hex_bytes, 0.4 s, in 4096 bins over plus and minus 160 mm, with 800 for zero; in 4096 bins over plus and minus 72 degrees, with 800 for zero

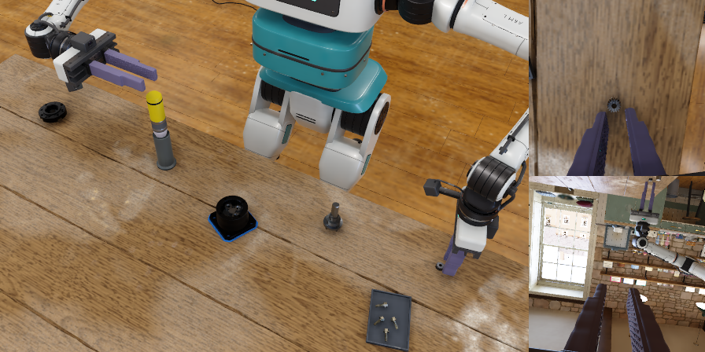R -224 625 812, 87 0 -49, 49 0 87, 26. L 381 921 595, 0 100 0, 30 0 95, 22. Base. Camera 945, 0 74 67, 100 0 0

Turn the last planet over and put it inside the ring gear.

800800800800800800CC18017FD84A800800800D42800800800
